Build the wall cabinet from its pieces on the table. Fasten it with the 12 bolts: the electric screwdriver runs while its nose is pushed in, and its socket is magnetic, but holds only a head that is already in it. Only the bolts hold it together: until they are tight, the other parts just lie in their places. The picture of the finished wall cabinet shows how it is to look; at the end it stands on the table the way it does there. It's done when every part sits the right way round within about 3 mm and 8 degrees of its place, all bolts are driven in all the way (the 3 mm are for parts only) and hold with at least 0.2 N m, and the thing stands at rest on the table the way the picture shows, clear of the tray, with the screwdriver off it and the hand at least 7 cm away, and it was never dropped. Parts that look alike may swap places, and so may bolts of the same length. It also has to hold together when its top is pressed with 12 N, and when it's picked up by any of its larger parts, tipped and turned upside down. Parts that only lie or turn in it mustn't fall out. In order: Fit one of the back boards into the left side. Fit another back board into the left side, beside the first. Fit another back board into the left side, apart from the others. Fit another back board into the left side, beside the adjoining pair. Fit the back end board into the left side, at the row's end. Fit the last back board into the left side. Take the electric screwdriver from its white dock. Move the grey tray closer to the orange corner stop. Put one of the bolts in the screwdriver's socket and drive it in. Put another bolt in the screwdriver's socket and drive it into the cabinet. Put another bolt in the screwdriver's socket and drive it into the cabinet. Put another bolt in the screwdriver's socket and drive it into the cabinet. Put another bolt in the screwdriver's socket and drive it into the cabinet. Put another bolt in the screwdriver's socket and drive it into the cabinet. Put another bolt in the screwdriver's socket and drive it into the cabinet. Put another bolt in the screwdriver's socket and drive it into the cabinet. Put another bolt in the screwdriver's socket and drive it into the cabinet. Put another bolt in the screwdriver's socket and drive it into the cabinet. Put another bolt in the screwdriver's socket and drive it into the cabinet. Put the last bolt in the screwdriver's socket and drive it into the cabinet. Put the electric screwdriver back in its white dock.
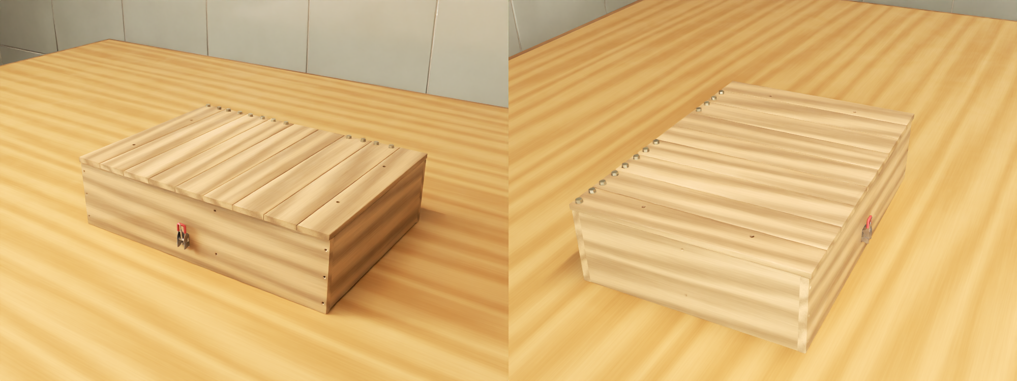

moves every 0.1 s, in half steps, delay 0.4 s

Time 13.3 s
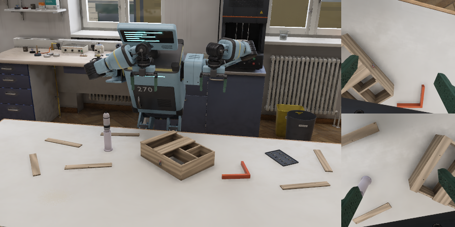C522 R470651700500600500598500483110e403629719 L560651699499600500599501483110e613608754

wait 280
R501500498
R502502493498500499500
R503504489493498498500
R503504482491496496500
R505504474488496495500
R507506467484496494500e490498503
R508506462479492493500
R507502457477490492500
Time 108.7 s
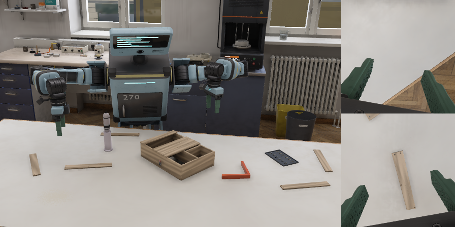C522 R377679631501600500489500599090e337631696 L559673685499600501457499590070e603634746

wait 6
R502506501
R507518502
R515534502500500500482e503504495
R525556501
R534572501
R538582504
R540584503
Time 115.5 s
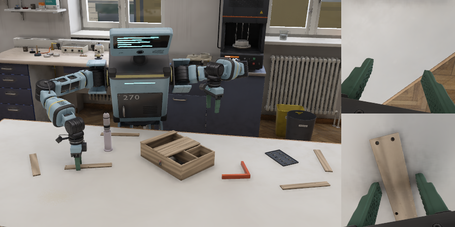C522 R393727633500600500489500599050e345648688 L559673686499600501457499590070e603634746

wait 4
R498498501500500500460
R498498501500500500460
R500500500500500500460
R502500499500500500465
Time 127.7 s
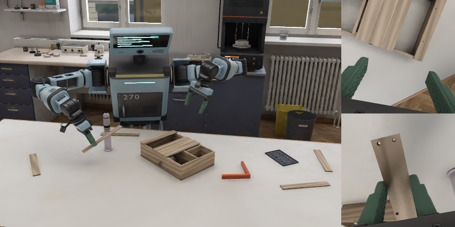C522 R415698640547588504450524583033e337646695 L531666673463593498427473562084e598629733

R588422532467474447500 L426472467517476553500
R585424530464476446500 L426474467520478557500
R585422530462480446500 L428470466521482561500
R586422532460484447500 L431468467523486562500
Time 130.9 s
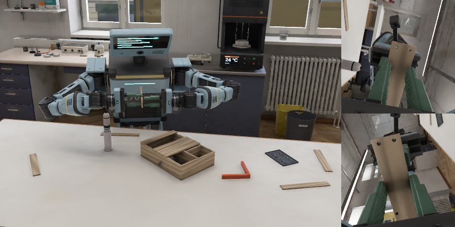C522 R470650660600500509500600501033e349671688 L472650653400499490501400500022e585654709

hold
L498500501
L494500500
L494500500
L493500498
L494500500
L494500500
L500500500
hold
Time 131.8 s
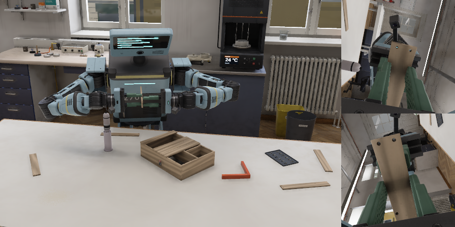C522 R470650660600500509500600501033e349671688 L471650653400499490501400500022e585654708

hold
hold
hold
hold
L501500502500500500524
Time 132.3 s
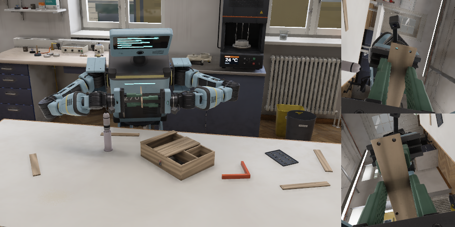C522 R470650660600500509500600501033e349671688 L471650653400499490501400500022e584654708

hold
hold
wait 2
L498500499
L494500500500500500484
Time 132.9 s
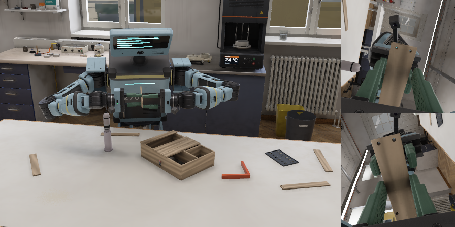C522 R470650660600500509500600501033e349671688 L471650653400499490501400500046e584654708

L494500500
hold
hold
hold
L498500501500500500495
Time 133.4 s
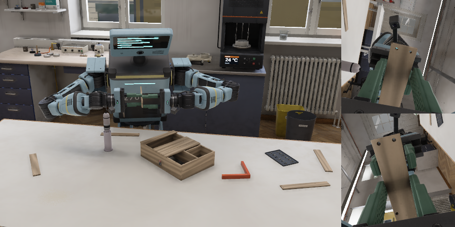C522 R470650660600500509500600501033e349671688 L470650653400499490501400500034e584654707

hold
hold
hold
hold
R502500499500500500523
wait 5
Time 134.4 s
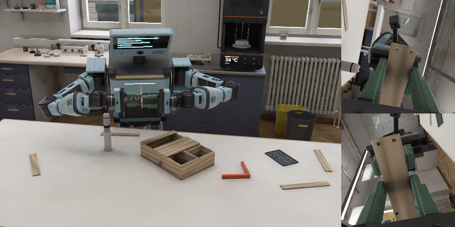C522 R470650660600500509500600501043e349671688 L470650653400499490501400500034e584654707

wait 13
R494500500 L504500501
R484500500 L513500501
R469502500495500505500 L523502502498500492500
R449506497488500518500 L537508500490502480500
R433512498474496534500 L547524491482504464500
R419522502461492552500 L553550475474506445500
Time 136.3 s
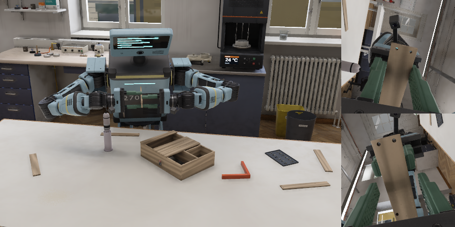C522 R469650660600500509500600501056e348671688 L470650653400499490501400500034e584654707

R408530505452486565514 L557572457469510432500
R398536508451480570500 L555586445467516426500
R391536510452474567500 L558592438468520424500
R387534511456468564500 L559594436472526423500e442448454
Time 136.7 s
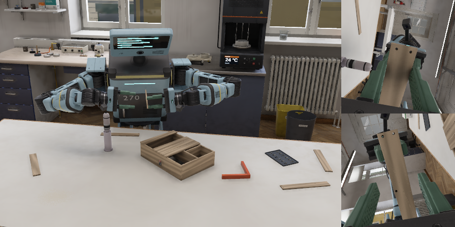C522 R459651660599514510487599491056e341665692 L478652652401513491486401507034e587647711

R389532512461464561500 L560592438475532424500
R389528512464460556500 L560588440479536425500
R389528512469458552500 L558588447486538427500
R389524512474456549500 L551578453490540428500e404486448
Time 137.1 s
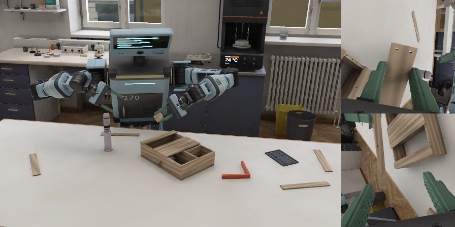C522 R438658662578562508448572454070e334650697 L490670641420559493442426534034e581634706

R389524512479452545500e480494526 L542568463495536437500
R389524512485450542500 L525552478499528452500
R396520514487452537500 L510538493500518471500
R402522515492452531500 L502528501500510485500
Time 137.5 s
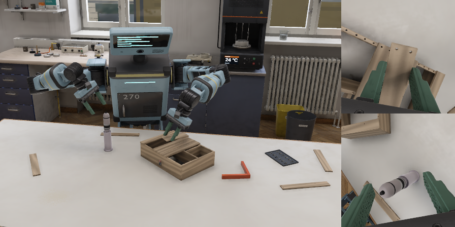C522 R413664664544590504444531424070e330644703 L503689629461592496426471560034e566628695

R414520513494458524500 L499516502
R440514508496472516500
R466508505499484511500
R488504501
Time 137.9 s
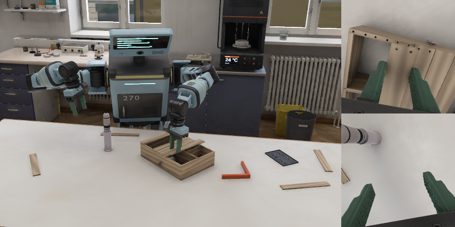C522 R390669667514599501469506405070e325644710 L509701623496600499435498576034e551628688

R498502499
hold
hold
hold
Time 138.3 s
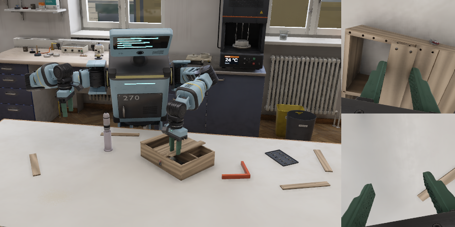C522 R376672669501600500491500400070e322645717 L509703624498600499436500577034e550629687

hold
hold
hold
hold
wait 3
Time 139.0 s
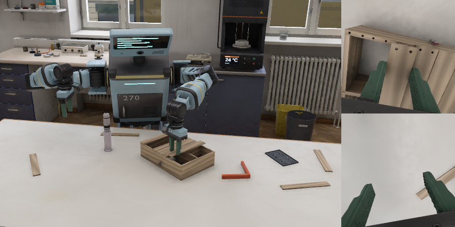C522 R375672669500600500491500400070e322645717 L509703624498600499436499577034e550629687

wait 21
L500506500
L499512498
L499514498
L500512500
L500510500
L502508499
L500504500
hold
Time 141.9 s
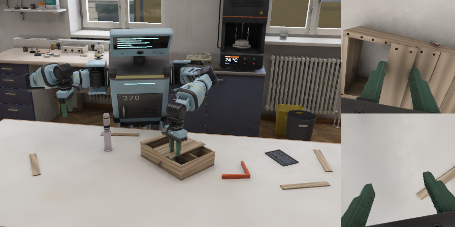C522 R375672669500600500491500400070e322645717 L509705623498600499436499577034e550630687

hold
L500500500500500500514
L500500500500500500510
hold
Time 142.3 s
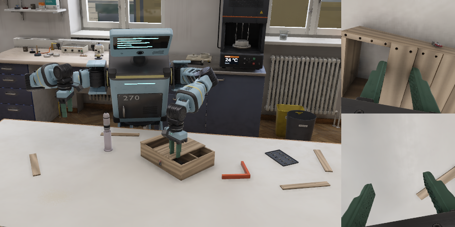C522 R375672669500600500491500400070e322645717 L509706623498600499436499577034e550631687

hold
hold
hold
hold
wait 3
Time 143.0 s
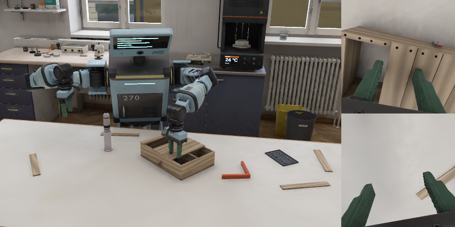C522 R375672669500600500491500400070e322645717 L509707623498600499436499577044e550631687

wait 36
R496500495500502500500 L500496500
R491502482500510500500 L500486500
R483504461500520500520 L501470502
R474508437500534500500 L504454505500502500500
R465510418500544500500e515498471 L515446517500504500526
R460512407500548500500 L531450535500506500500
R457512404498552501500 L547458556502508499500
